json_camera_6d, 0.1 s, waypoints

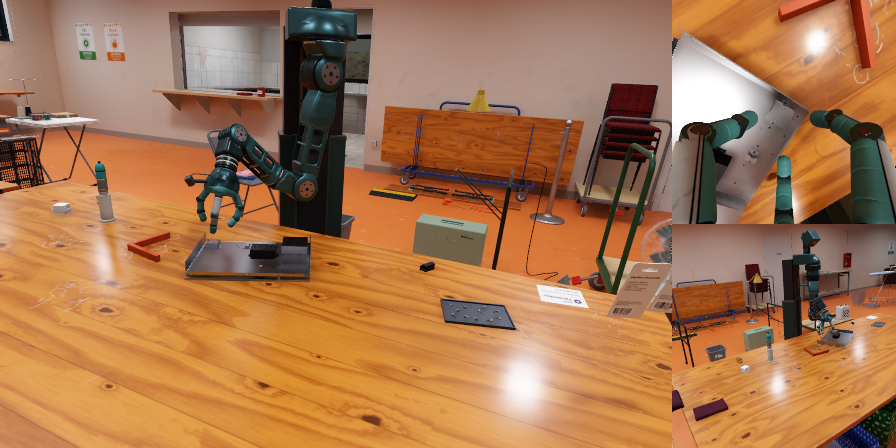R -337 -5 1176, -25 91 34, -9 -37 92, 70, tips 0 -44 153, 38 22 152, -37 21 153. Base. Camera 494, 5 -94 -34
{"arm": {"position": [-0.337, -0.005, 1.176], "rotation": [-0.963, -0.202, -0.178, -0.092, -0.373, 0.923], "gripper": 0.070, "thumb": [0.000, -0.044, 0.153], "index": [0.038, 0.022, 0.152], "middle": [-0.037, 0.021, 0.153]}, "base": [0.000, 0.000, 0.000]}

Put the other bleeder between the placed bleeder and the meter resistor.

{"arm": {"position": [-0.335, -0.008, 1.178], "rotation": [-0.793, -0.223, -0.568, -0.433, -0.449, 0.781], "gripper": 0.070, "thumb": [0.000, -0.043, 0.153], "index": [0.037, 0.022, 0.152], "middle": [-0.037, 0.021, 0.152]}, "base": [0.000, 0.000, -0.001]}
